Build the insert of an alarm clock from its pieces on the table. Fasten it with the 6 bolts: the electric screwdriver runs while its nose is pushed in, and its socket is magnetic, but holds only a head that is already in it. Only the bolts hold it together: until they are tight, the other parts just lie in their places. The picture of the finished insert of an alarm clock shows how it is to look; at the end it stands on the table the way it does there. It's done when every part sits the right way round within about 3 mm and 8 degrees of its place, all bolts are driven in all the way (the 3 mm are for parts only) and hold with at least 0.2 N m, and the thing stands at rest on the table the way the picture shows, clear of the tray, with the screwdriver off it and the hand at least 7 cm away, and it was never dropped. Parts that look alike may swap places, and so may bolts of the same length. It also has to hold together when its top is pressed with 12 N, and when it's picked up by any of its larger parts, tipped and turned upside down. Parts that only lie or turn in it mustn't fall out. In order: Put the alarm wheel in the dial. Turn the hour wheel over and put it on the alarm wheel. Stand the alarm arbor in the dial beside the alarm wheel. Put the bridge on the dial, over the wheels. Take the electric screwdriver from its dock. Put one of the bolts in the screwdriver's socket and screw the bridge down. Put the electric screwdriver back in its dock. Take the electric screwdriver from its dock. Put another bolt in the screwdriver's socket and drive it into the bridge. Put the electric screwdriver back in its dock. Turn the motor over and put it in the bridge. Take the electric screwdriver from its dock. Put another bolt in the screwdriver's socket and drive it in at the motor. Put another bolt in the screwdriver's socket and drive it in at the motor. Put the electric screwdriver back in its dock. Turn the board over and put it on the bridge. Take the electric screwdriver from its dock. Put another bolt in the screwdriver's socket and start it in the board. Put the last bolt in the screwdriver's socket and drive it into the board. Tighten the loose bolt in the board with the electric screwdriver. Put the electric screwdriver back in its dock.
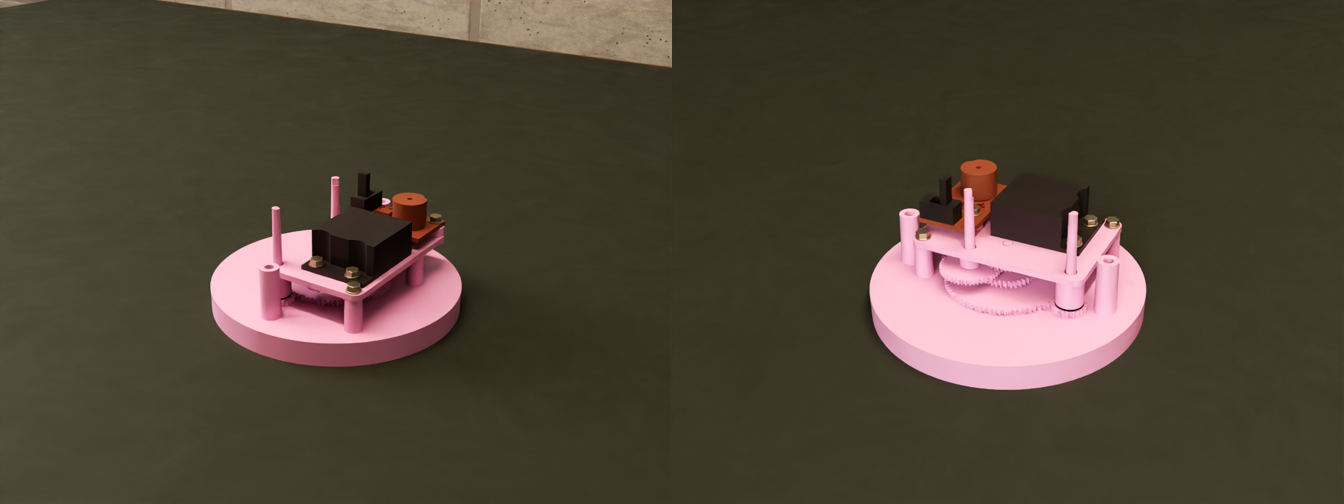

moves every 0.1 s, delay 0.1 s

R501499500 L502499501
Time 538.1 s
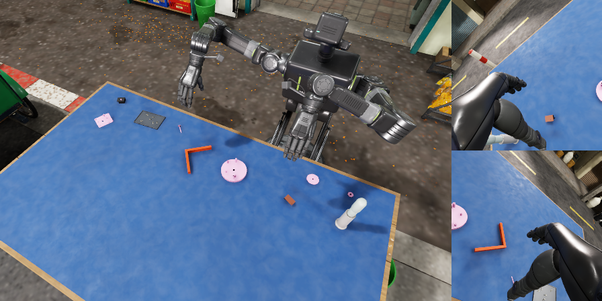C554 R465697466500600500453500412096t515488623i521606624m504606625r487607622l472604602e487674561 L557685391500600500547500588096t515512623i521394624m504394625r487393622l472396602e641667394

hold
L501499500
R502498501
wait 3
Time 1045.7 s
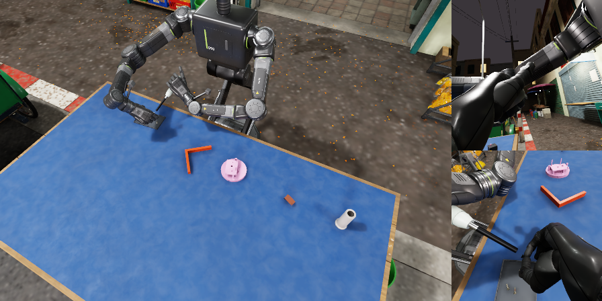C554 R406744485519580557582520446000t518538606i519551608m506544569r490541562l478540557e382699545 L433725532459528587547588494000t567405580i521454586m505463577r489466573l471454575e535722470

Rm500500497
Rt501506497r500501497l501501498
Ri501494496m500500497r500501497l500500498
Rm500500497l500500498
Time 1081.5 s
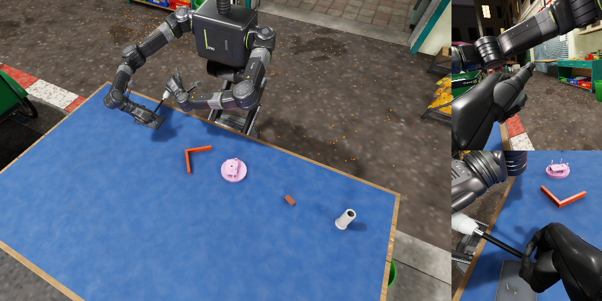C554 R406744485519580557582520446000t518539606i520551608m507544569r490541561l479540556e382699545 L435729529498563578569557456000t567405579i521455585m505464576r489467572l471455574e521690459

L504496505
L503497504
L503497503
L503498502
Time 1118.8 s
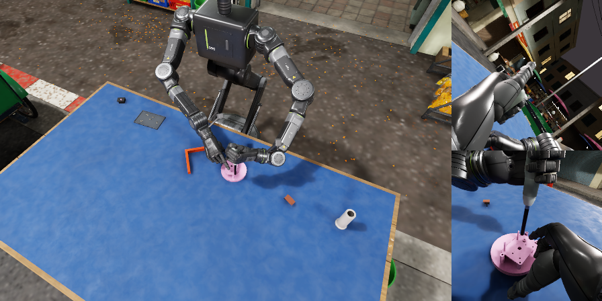C554 R498754422551585489513479403069t515489623i515604624m506544574r490540566l479539559e426705514 L499709413423478560557519580000t568406579i521455585m505465576r489468571l471456574e581693463

hold
hold
hold
Le503548519
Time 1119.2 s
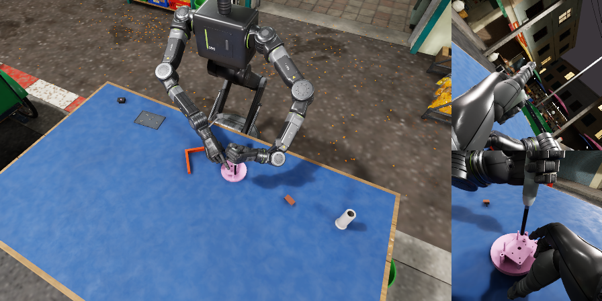C554 R498754422551585489513479403069t515489623i515604624m506544574r490540566l479539559e426705514 L499709413423478560557519580000t568406579i521455585m505465576r489468571l471456574e581693463

L500513500
hold
hold
hold
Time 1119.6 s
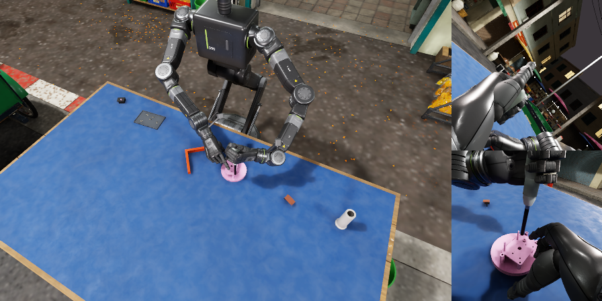C554 R498754422551585489513479403069t515489623i515604624m506544574r490540566l479539559e426705514 L499709413423478560557519580000t568405579i521455585m505465575r489468571l471457574e583703468

hold
hold
hold
hold
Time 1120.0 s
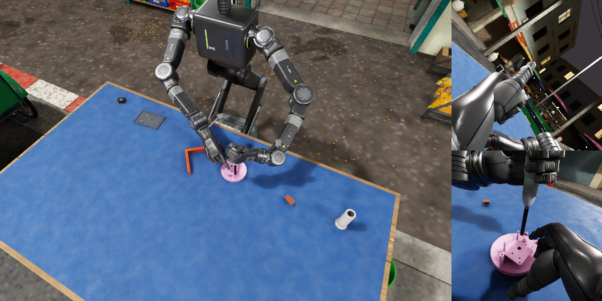C554 R498754422551585489513479403069t515489623i515604624m506544574r490540566l479539559e426705514 L499709413423478560557519580000t568405579i521455585m505465575r489468571l471457574e583703468

hold
hold
hold
hold
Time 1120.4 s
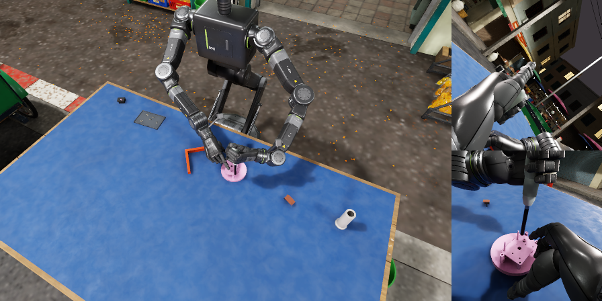C554 R498754422551585489513479403069t515489623i515604624m506544574r490540566l479539559e426705514 L499709413423478560557519580000t568405579i521455585m505465575r489468571l471457574e583703468

hold
hold
hold
hold
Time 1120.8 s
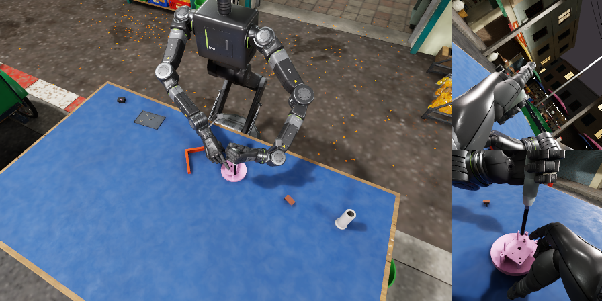C554 R498754422551585489513479403069t515489623i515604624m506544574r490540566l479539559e426705514 L499709413423478560557519580000t568405579i521455585m505465575r489468571l471457574e583703468

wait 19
L500509500
L500504500
L499500500
L499496500
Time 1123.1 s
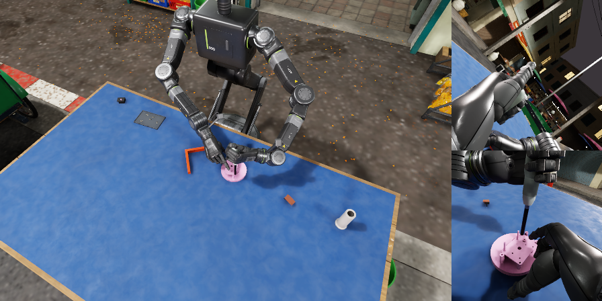C554 R498755421551585489513480403069t515489623i515604624m506544574r490540566l479539559e426706514 L499708413423478560557518580000t568405579i521456584m505465575r489468571l471457574e583703468

L499495501
L500497502
L500497502
Lm500499494r500499495
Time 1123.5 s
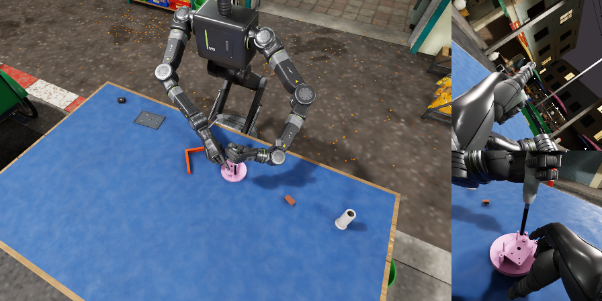C554 R498755421551585489513480403069t515489623i515604624m506544574r490540566l479539559e426705514 L499707413423477560557517580000t567405579i521456584m505465575r489468570l471457573e584703468

hold
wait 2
L499498502500500499500
hold
R499501501
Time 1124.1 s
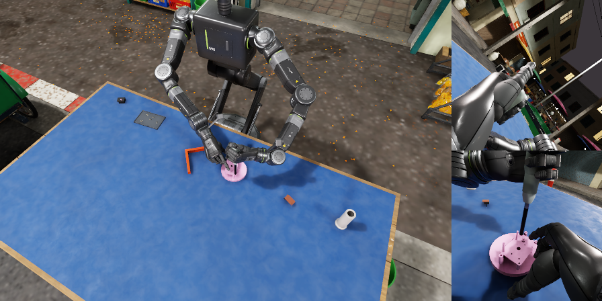C554 R498755421551585489513480403069t515489623i515604624m506544574r490540566l479539559e426705514 L499707413423477560557517580000t567405579i521456584m505465575r489468570l471457573e584702468

R499506501 L500499501
R500511502
R500511502
L499498502
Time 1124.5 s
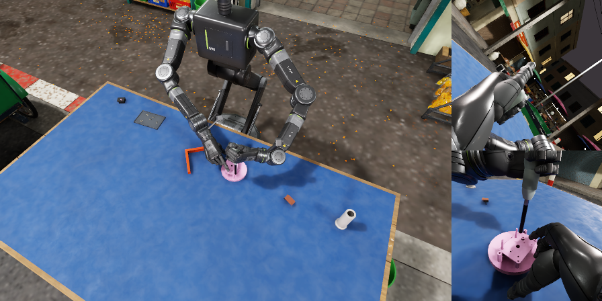C554 R498758421551585489513480403069t515489623i515604624m506544574r490540566l479539559e427707515 L499707413423476560557517580000t567405579i521456584m505465575r489468570l471457573e584702468

L499495502
L500492502
L500489502
R499500501 L499500502500500499500t495498500r499498494l501501496
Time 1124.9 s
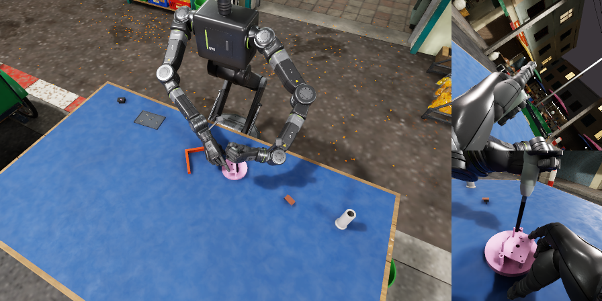C554 R498759421551585488513479403069t515489623i516603624m506544574r490540566l479539559e427708515 L499707413423477560557518580000t569406579i521454587m506465576r489470571l471456575e584702468

R501497501500500500500 Li500504493
Lm499499494r499497492
Ri500501500 Lt492496500
Lt494497499i500501497m500500496r500498495
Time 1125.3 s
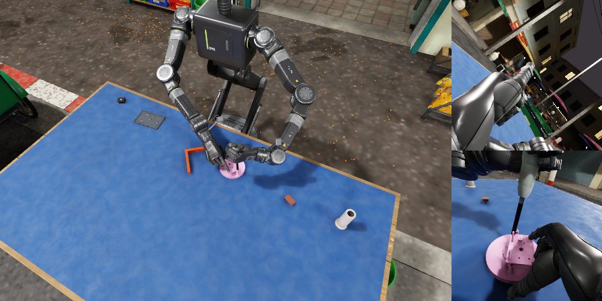C554 R498758421551585488513479403069t515489623i515603624m506544574r490540566l479539559e428708515 L498707413423478560557517580000t564404579i521456582m505465572r489470568l472456573e584702468

R499499501 Lt497499500i500501497m500500496
Lt502501500m500500496r500498495
Li500501497m500500496
Lr500498495
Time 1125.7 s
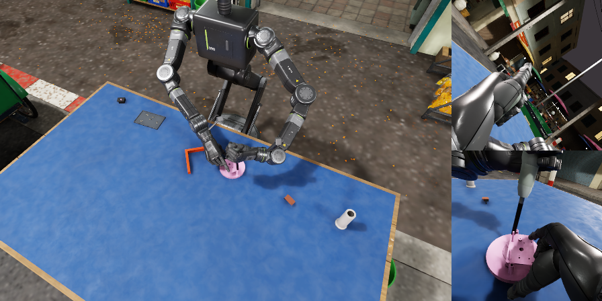C554 R498758421551585488513479403069t515489623i516603625m506544574r490540566l479539559e428708515 L498707413423477560557517580000t563404579i521456581m505466571r489471567l472457573e584702468

Li500501497m500500496
hold
Ri499501499 Lm500500496
Li500501497
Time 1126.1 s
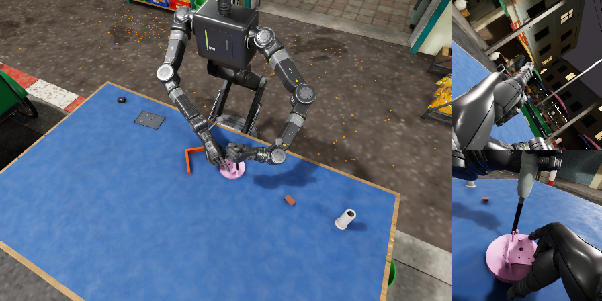C554 R498758421551585488513479403069t515489623i516603625m506544574r490540566l479539559e428708515 L498707413423477560557517580000t564404579i521457581m506467570r489471567l472457573e584702468

Ri499502499 Lr499498495
Lm499500496
hold
Ri500504499 Li500501497r500498495
Lm500500495
hold
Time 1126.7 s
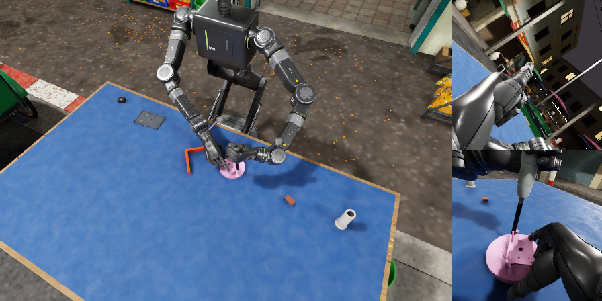C554 R498758421551585488513479403069t515489623i515603625m506544574r490540566l479539559e427708515 L498707413423477560557517580000t564404579i521457580m505467570r489471566l472457573e584702468

Ri500504499
Li500501497
hold
hold
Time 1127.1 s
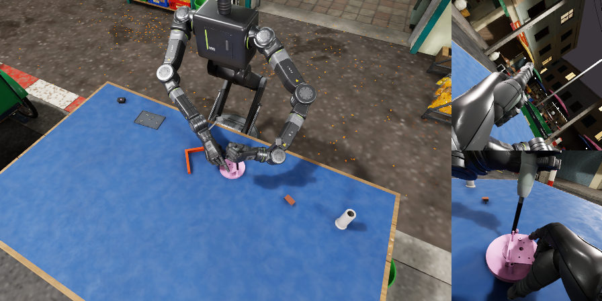C554 R498759421551585488513479403069t515489623i515604624m506544574r490540566l479539559e427708515 L498707413423477560557517580000t564404579i521457580m505467570r489471566l472457573e584702468

hold
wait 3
Ri499504498
hold
hold
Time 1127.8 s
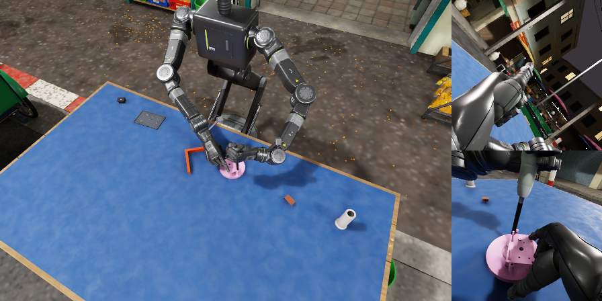C554 R498758421551585488513479403069t515489623i515603625m506544574r490540566l479539559e428708515 L498707413423477560557517580000t564404579i521457580m505467570r489471566l472457573e584702468

hold
Ri500505498
hold
hold
